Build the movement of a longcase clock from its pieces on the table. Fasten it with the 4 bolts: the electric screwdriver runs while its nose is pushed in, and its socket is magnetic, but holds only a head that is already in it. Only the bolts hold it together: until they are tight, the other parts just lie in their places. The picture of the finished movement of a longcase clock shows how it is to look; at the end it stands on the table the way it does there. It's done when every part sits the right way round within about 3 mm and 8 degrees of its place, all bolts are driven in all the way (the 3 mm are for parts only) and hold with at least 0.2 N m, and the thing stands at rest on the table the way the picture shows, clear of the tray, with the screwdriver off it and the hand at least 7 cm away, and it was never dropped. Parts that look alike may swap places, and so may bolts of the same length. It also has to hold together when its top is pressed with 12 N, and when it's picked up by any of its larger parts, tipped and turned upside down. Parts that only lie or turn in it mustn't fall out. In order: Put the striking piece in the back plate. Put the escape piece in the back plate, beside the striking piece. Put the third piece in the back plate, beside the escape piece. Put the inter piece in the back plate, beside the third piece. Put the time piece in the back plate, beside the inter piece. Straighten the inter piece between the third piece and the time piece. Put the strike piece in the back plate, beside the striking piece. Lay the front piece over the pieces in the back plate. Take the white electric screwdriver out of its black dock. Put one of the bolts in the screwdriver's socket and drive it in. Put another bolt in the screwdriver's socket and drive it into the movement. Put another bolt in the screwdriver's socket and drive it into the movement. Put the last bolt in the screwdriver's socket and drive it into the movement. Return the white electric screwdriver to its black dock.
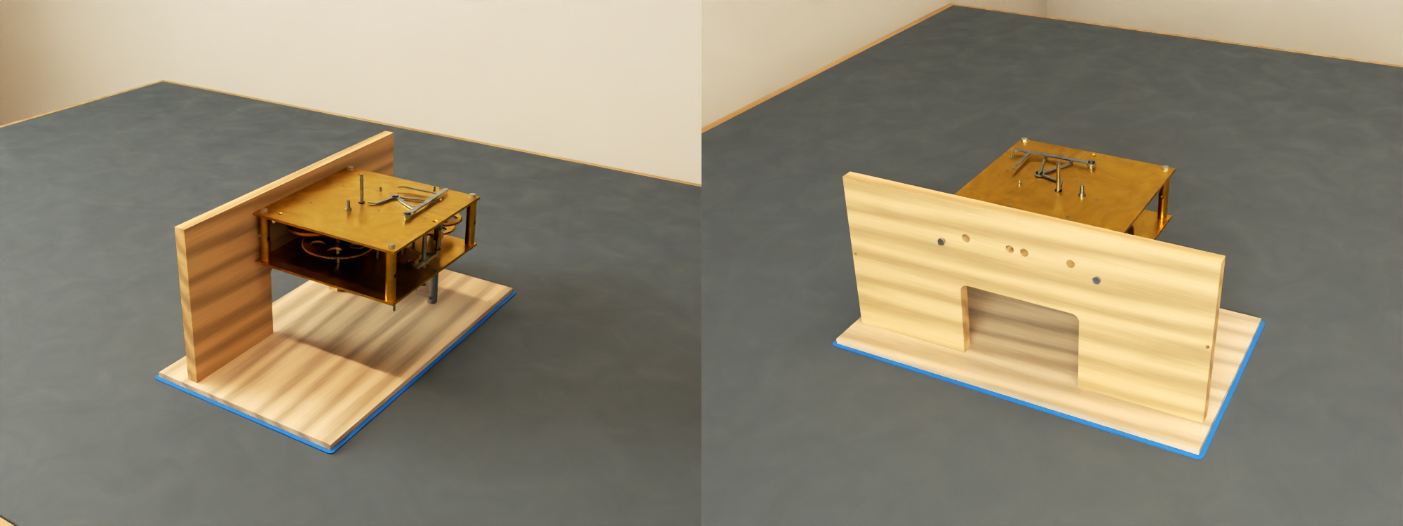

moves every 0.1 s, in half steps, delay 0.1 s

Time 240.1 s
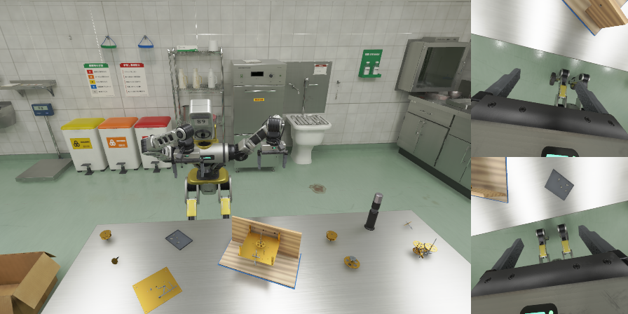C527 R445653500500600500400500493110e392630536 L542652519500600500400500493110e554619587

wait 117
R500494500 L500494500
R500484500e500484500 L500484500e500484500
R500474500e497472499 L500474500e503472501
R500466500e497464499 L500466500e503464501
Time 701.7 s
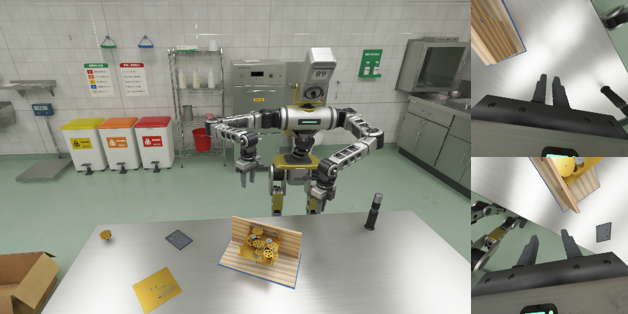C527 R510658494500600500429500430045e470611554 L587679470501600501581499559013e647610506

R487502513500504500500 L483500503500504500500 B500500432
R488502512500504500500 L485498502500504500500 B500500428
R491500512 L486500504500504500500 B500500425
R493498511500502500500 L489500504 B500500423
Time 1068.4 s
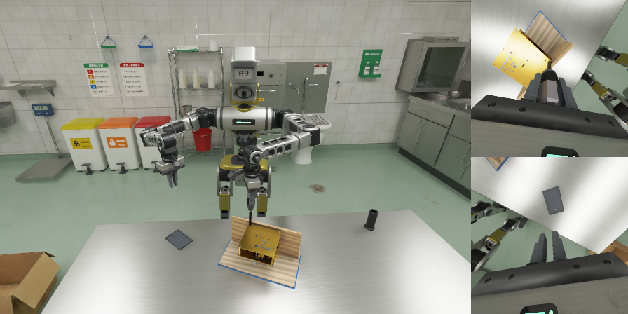C527 R429657487500600500431500428012e391621545 L514663465499600500483500599032e578602500

hold
hold
hold
hold
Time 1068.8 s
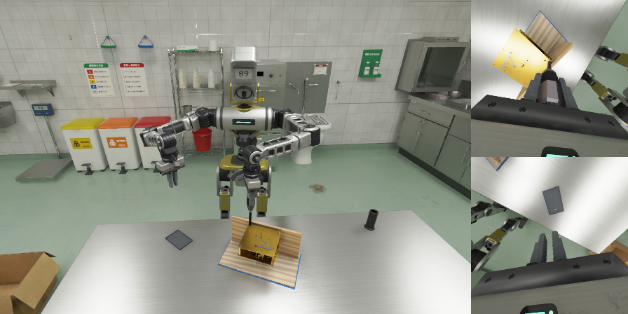C527 R429657487500600500431500428012e391621545 L514663465499600500483500599032e578602500

hold
hold
hold
hold
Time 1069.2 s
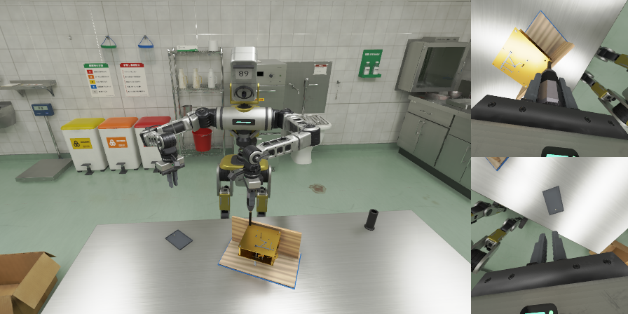C527 R429657487500600500431500428012e391621545 L514663465499600500483500598032e578602500

hold
hold
hold
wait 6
L500510500
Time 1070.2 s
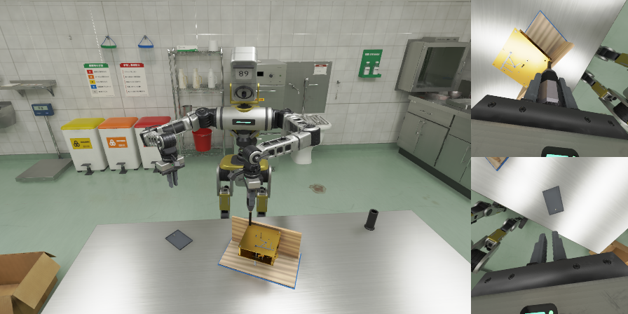C527 R429657487500600500431500428012e391621545 L514663465499600500483500599032e578602500

L500506500
L501502502
L501498502
L500496500
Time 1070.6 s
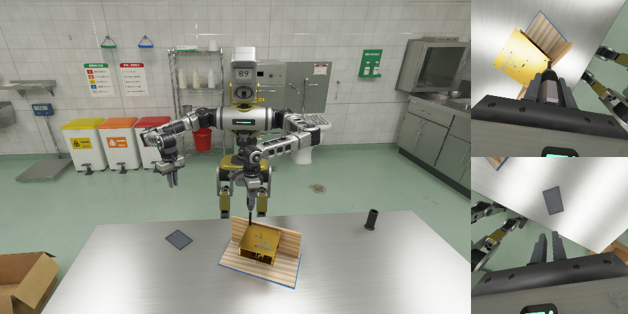C527 R429657487500600501431500428012e391621545 L514662465499600500483500599032e578602500

L500492500
L500486500
L501476502
L501466502
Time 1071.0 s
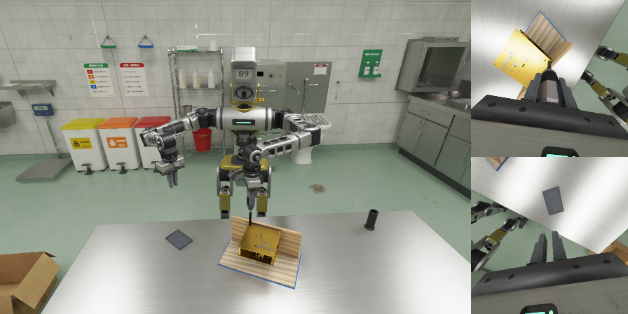C527 R429657487500600501431500428012e391622545 L514661465498600500483499599032e578602500

L500460500
L499460498
L500464500
L498476501e501482502
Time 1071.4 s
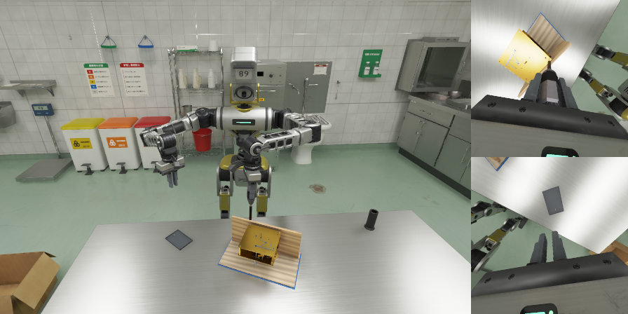C527 R429657487500600501431500428012e391621545 L514653465499600500483499599032e578598500

L500488500
hold
hold
hold
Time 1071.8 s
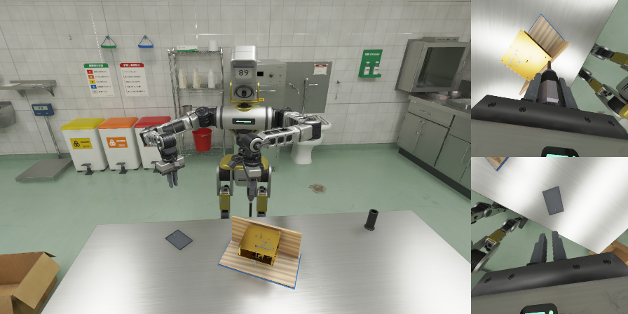C527 R429657487500600501431500428012e391621545 L514650465499600500483499599032e578596501

hold
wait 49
R509506495498510501500 L513496502500496500500
R521512485497524502503 L529496506500494500500
R537520476493542504500 L553492510500490500500
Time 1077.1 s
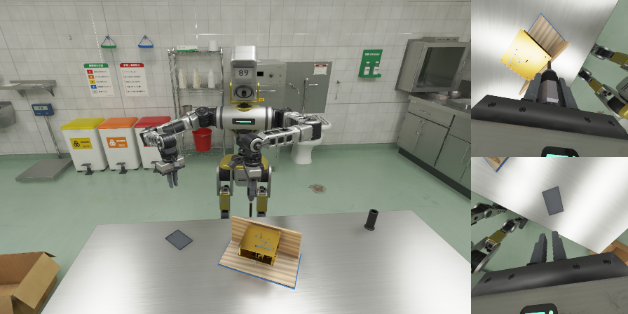C527 R430658486500600500429500430012e391621544 L515650465499600500482499598032e579596501

R549528466490558506496 L572490515500486500500
R556532461489566504500 L583488518500482500500
R560532459486570504500 L586490518502482499500e574492533
R559532458485572502500 L587488520502482499500
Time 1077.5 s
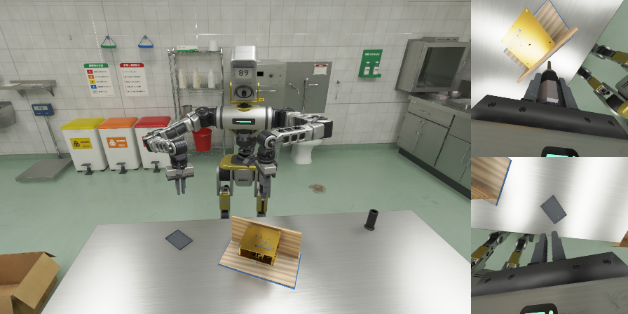C527 R440664480495600495407493464010e398626536 L530648468498600500472500596032e593596505

R559532458484572500500 L589484519502482499500
R559530458481570500500e554520462 L591484515501482497500
R559530458481570500503 L588486514501482497500
R557528459480566498500 L586488516500480500500
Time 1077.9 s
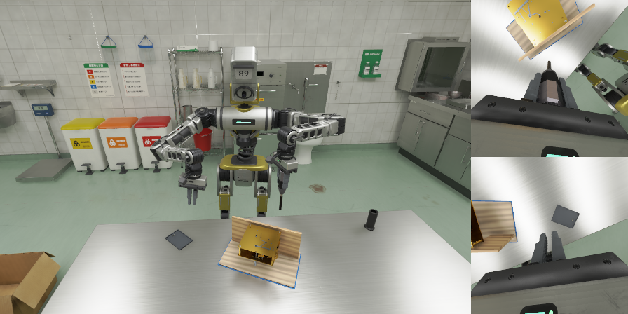C527 R453671470489599487402491519010e409632527 L550646472499600500459499591032e609595514

R553528463482560497500 L588488514500480500500
R541520471484548496495 L584488515501484497500
R528512481489532497500 L575488516501486497500
R514506489495516499500 L557490513500488500500
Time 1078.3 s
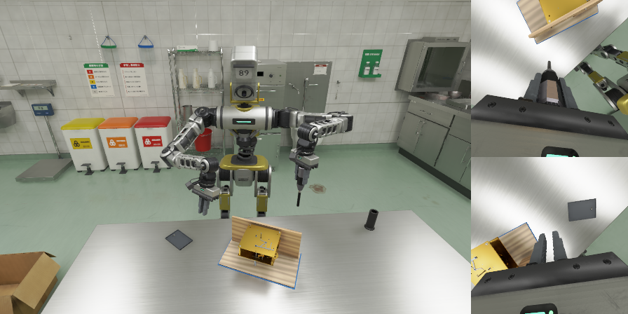C527 R464676462483597481420498560009e422637521 L569644475500600500446500584032e621596525

R505502497497506499500 L539492507500492500500
L521494504
L505496501500498500500
hold
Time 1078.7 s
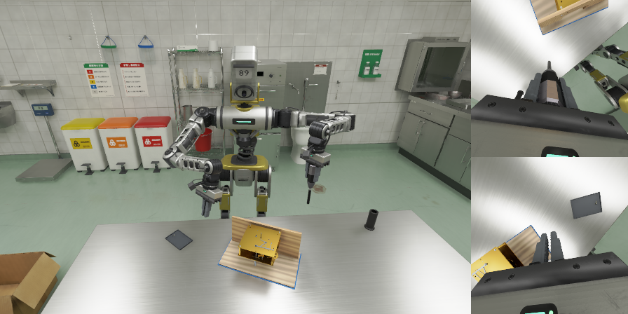C527 R466677460482596480426500567006e424638520 L579642477500600500441500581032e626597531

hold
L500498500
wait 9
B500500499
R494498501 L493496497 B500500491
R479498508500504500500 L480496491500504500500e486488485 B500500476
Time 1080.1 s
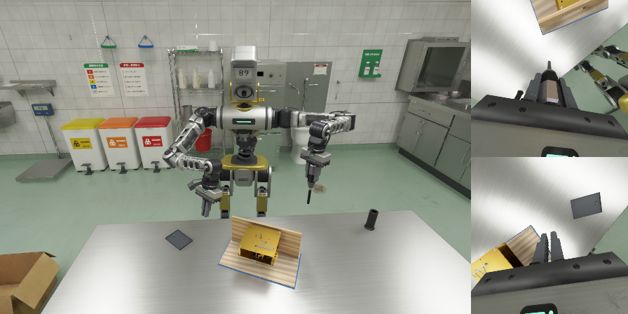C527 R466677461482596480425500567006e424638520 L579642477500600500441500581032e626597531

R458500516500510500500 L463496481499510498500 B500500459
R445502521499512498500e457498526 L449496474499512498500 B500500446
R447500525500512500500 L447498478500512500500 B500500438
R461500524500510500500 L459498487500510500500 B500500435
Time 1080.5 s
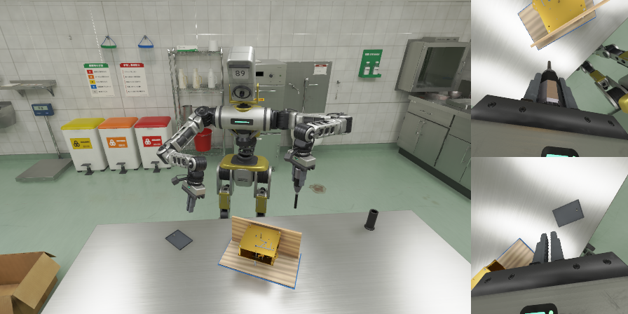C527 R444677470479596483438500579006e411638535 L558642467500600500456500590032e613595513

R480500517 L478498495 B500500437
R498500504 L496498500 B500500445
R513500490501496502500 L515498502500496500500 B500500457
R528498476501492502500 L537498503500492500500 B500500472
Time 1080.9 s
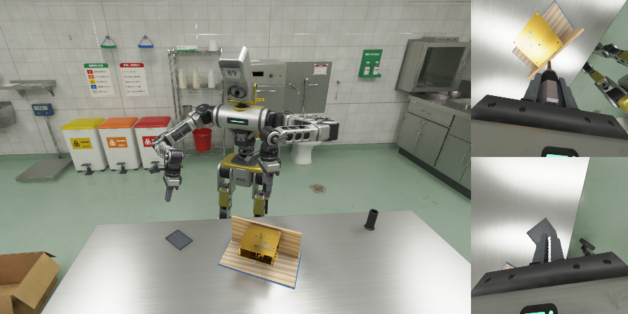C527 R418677489476596488458501591006e399638559 L527642459500600500478500598032e591595492

R539498465500490500500 L552498506500490500500
R546498460500488500500 L559498509500488500500
R539498467500490500500 L549498508500490500500
R521500480500494500500 L526496505500494500500
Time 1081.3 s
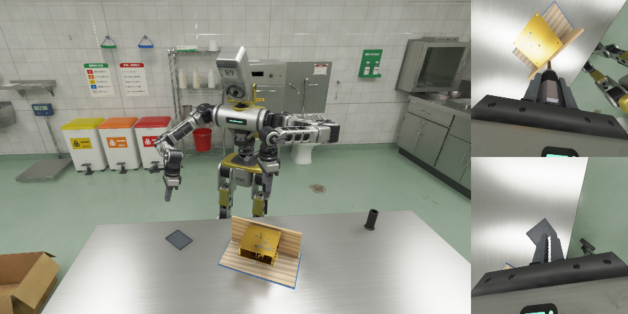C527 R421677487476596488456500590006e403638557 L531642460500600500475500597032e595596492

R508502493 L507496503
R502500499 L501498502
hold
hold
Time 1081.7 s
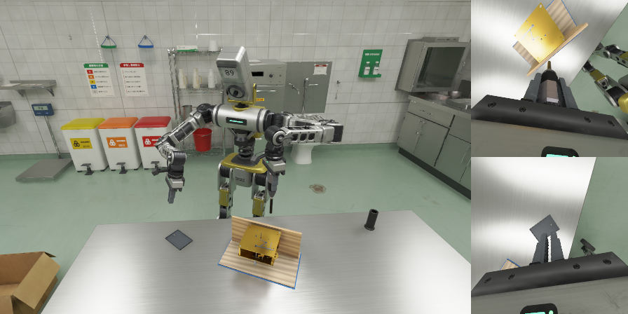C527 R424677484476596488453500588006e405638554 L535642460500600500473500596032e598597494

hold
hold
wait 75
R500504500
R499520498500498500500
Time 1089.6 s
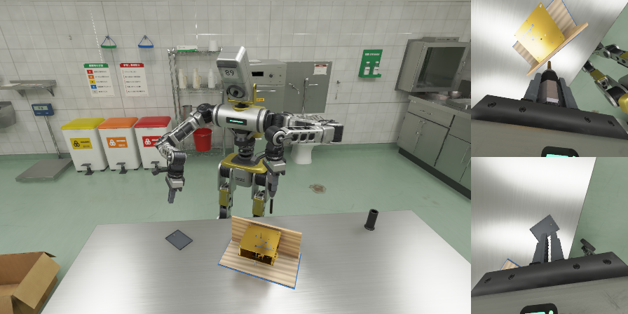C527 R424677484476596487453500588006e405638555 L535642460500600500473500596032e598597494

R499542498
R497566499500496500500
R497582499500494500500
R496592498500494500500
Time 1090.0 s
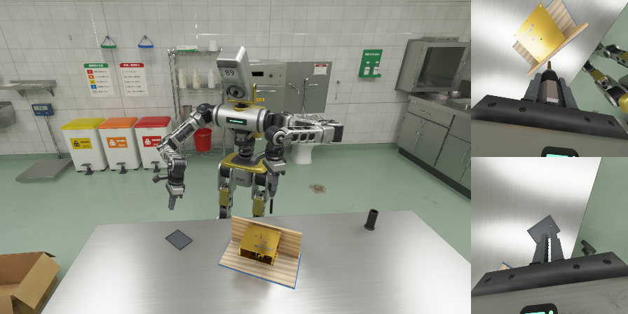C527 R423688484477596487451500587006e406641556 L535642460500600500473500596032e598597494

R497594495500494500500
R498592497500494500500
R495584496498496501500e516522504
R492570495498496501500
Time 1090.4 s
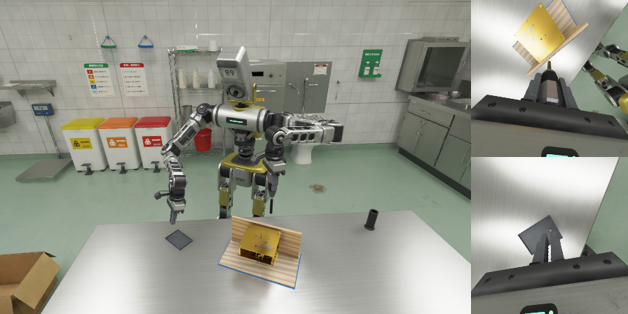C527 R423709483477596487448499585006e410648558 L535642460500600500473500596032e598597494

R493556492
R493542492
R495528496
R497514499
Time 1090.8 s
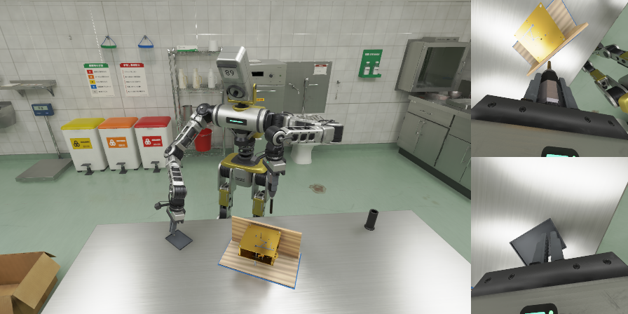C527 R421720481477596486446500584006e414651557 L535642460500600500473500596032e598597494

hold
hold
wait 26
R500504500
R497512499
